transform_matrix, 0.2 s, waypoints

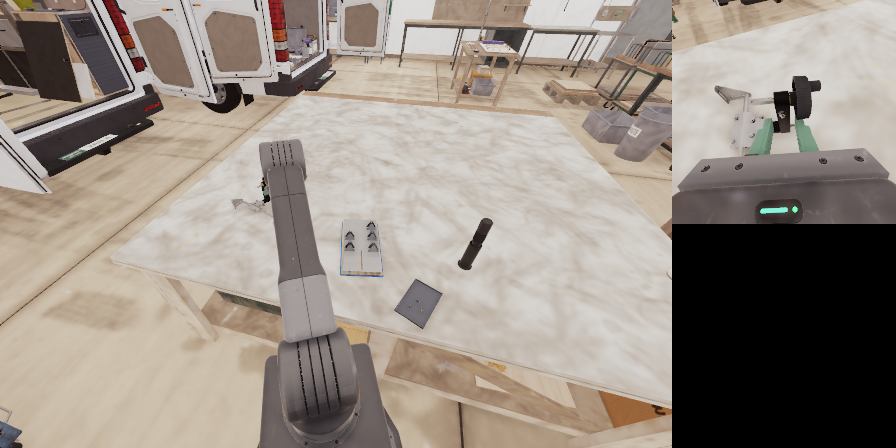R 881 162 68, 55 57 -61, 73 -68 2, 31. Base. Camera -84 -10 736, 72 -10 -68, -13 -99 0
matrix: 0.408 0.732 0.545 0.881 0.457 -0.681 0.572 0.162 0.790 0.015 -0.613 0.068; gripper: 0.031
base: 0.000 0.000 0.000

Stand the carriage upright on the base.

matrix: 0.405 0.738 0.540 0.882 0.461 -0.675 0.577 0.164 0.790 0.015 -0.613 0.064
